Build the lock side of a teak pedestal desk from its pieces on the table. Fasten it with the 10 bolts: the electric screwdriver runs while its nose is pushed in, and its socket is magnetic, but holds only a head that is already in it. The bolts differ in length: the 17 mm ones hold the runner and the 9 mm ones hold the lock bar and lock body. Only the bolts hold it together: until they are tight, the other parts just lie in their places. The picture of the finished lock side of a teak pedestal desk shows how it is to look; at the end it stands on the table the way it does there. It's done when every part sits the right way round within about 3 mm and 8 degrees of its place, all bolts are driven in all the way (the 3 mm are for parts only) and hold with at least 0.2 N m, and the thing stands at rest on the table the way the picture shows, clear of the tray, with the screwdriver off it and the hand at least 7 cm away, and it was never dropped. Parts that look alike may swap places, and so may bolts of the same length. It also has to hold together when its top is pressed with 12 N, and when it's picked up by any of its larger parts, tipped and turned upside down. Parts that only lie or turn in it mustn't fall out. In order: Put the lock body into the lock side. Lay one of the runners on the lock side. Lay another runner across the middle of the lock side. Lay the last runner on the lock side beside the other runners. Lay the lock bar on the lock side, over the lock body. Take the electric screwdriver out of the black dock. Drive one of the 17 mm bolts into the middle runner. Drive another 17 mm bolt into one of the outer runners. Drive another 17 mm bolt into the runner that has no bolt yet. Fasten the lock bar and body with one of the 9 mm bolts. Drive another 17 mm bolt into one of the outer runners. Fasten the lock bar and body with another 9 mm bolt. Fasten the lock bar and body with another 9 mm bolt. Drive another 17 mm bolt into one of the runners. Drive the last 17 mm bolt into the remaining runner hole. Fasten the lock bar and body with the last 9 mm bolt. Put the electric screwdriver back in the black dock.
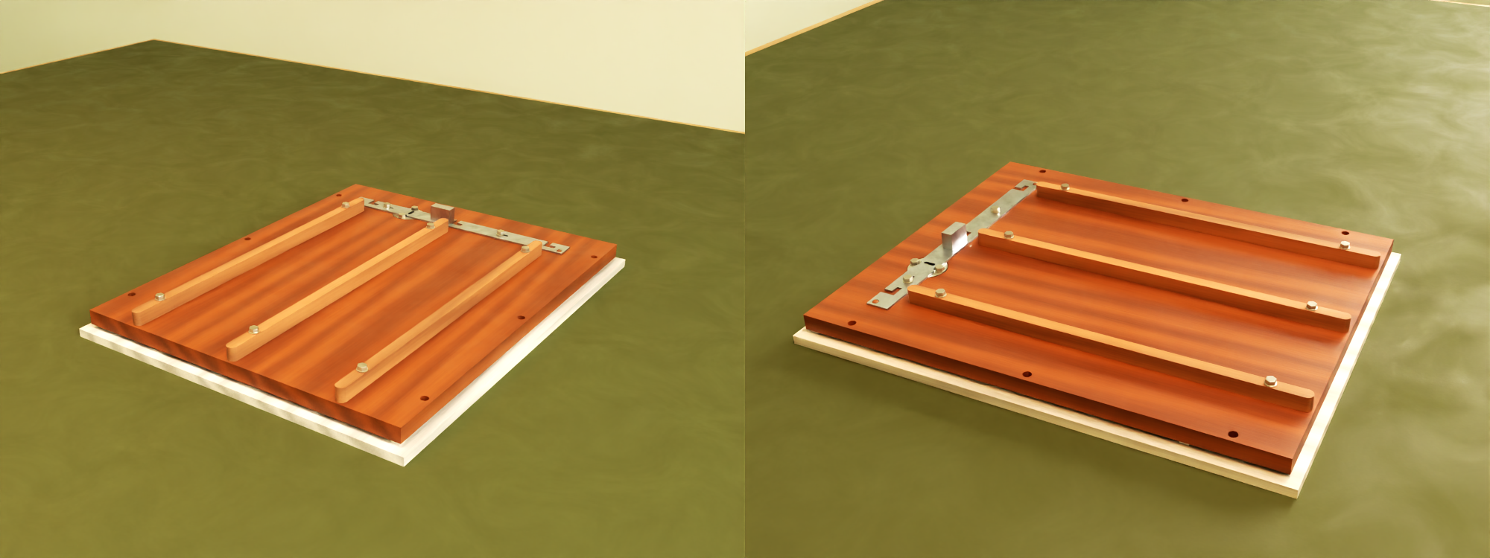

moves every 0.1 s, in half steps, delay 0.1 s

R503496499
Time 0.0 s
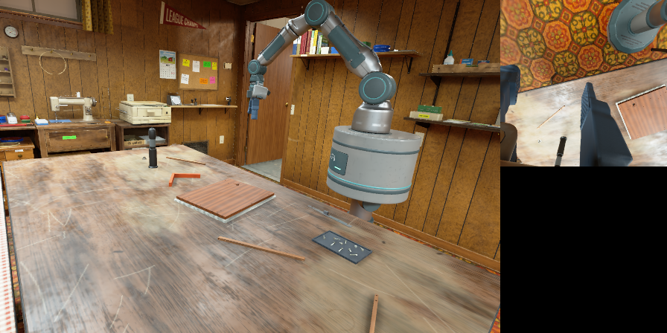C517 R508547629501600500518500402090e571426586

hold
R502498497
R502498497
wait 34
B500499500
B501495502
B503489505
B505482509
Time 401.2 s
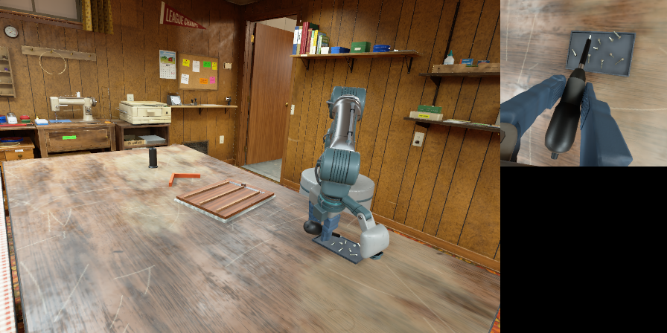C517 R558601423511590541554529421031e579512483

hold
hold
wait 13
R501486503
R499468502
R494448508498502503500
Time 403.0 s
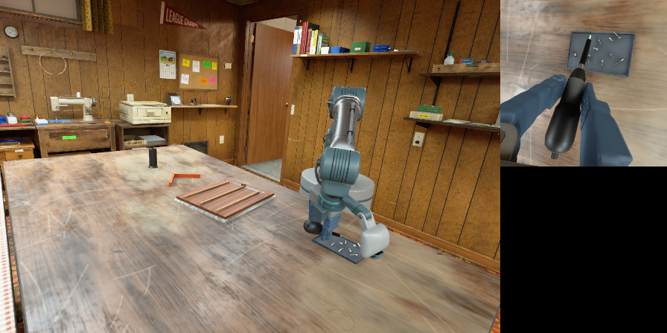C517 R558597423511591541554529421031e579511483

R487438523496506509500
R472438542496512517500
R456444559500516522500
R441452574502518526500
R435460582503520528500
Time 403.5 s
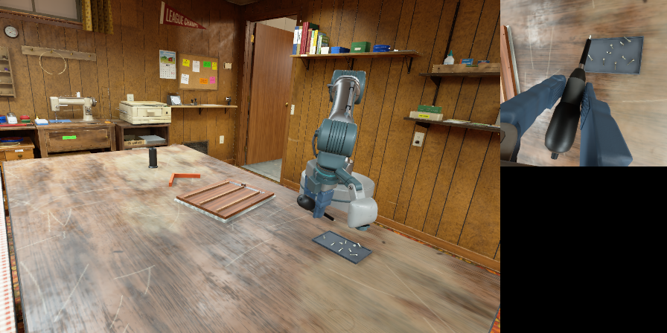C517 R550585434502592539541535416031e580496494

R435464586502522530500
R435468589502522533500
R435470589501520534500
R439472591499518538500
R440472593496518538500
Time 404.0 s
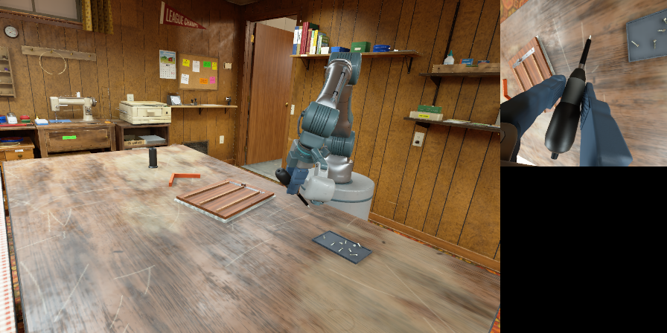C517 R532578459481590540510543410031e580481510

R445474593494516537500
R448474593493516536500
R452476593493516536500
R455476593491516535500
R455478593488514533500
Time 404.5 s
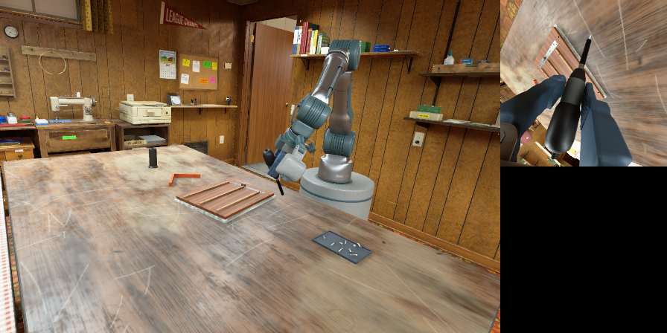C517 R520573480461584538487536408031e585470527

R452480593487514530500
R454482594487516527500
R455482595488518525500
R454484597486518524500
R451486595487518523500
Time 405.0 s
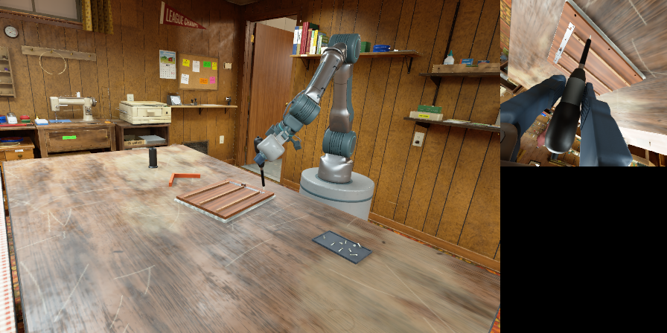C517 R509569503447578534467518407031e589463543

R451488588487518520500
R452490579489518517500
R455494571491518513500
R459500561493516510500
R464502550496514507500
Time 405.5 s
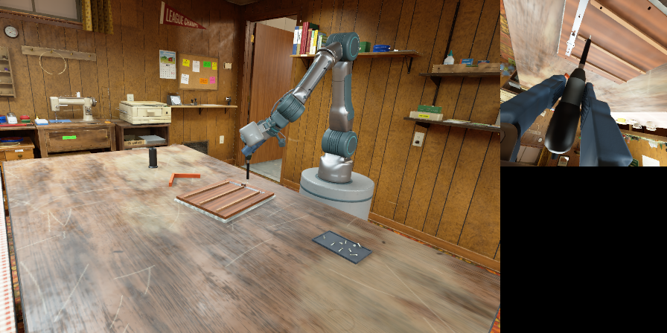C517 R497568523442574535452504412031e588461551

R472508539498510506500
R477514528501508503500
R486518517
R494518508
R501512503
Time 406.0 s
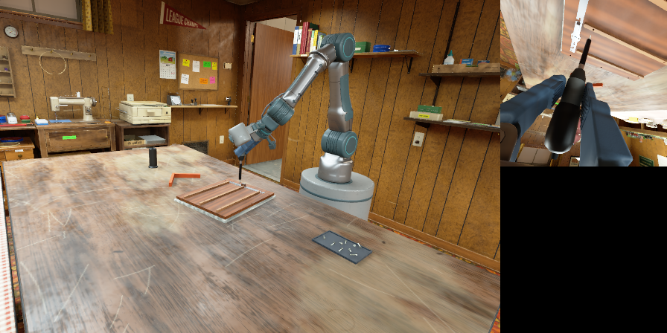C517 R491573530443573538447502415031e584462550

hold
hold
hold
hold
hold
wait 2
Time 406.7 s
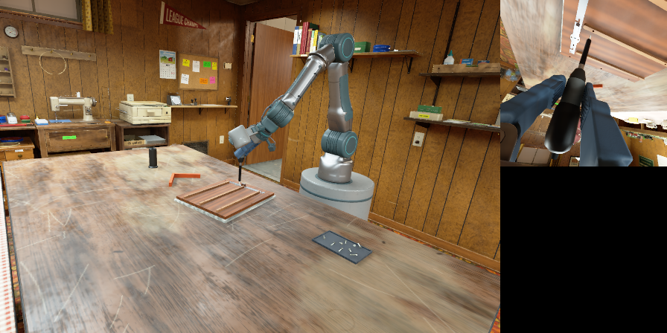C517 R491574530443573538447502415031e583463549

R502498501
hold
hold
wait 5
R503496499
R504496498
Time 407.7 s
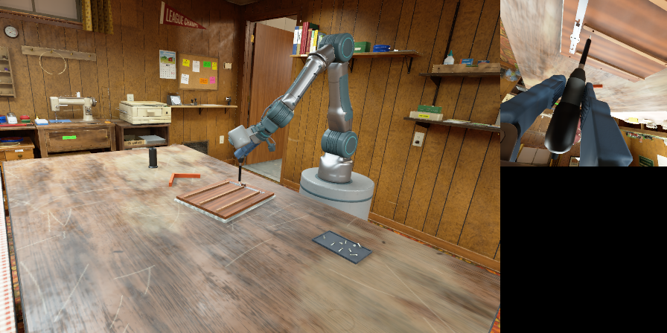C517 R491574530443573538447502415031e583463549

R505498496
R505500496
R504500498
R504500498
R504500498
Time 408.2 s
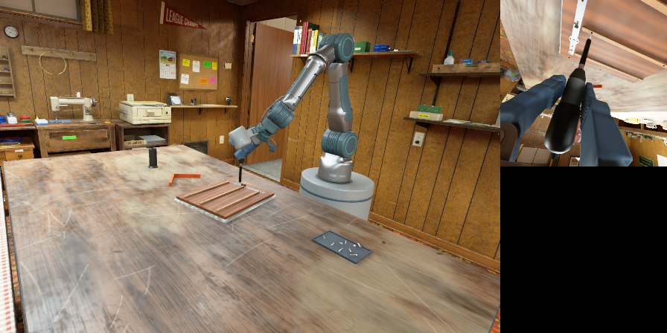C517 R492575529443573538447502415031e583463548

hold
R502498501
R502500501
hold
R503500499
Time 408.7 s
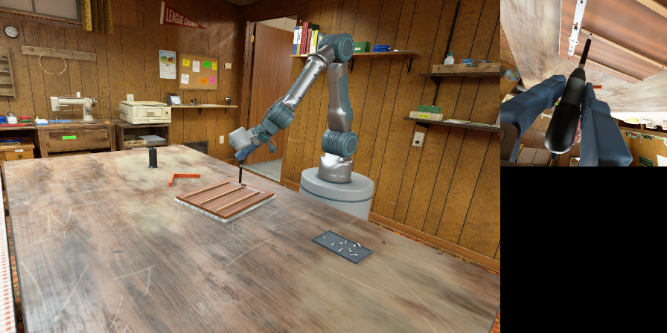C517 R492575528443573538447502415031e582463548

R504500501
R502500501
R502496501
hold
hold
